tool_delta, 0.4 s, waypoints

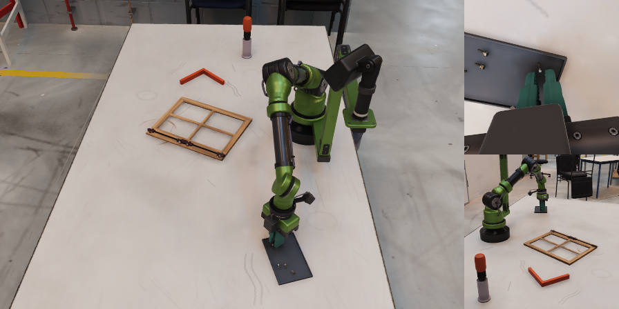R 119 1021 720, -5 100 -3, -63 -1 77, 11. Camera 1043, 0 69 72, 100 1 0

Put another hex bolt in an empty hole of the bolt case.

R500500505500500499500
